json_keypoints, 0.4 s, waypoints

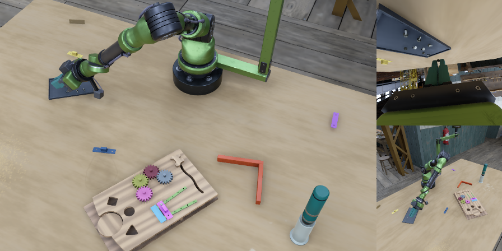R 261 -380 54, 9 -79 -61, 99 13 -2, 6. Camera 936 397 993, -57 -26 -78, -42 91 0
{"arm": {"points": [250.1, -286.0, 127.2, 248.0, -381.9, 53.9, 273.9, -378.5, 53.4]}}

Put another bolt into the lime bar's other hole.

{"arm": {"points": [311.4, -204.5, 167.8, 313.1, -284.4, 77.7, 330.7, -275.8, 72.7]}}
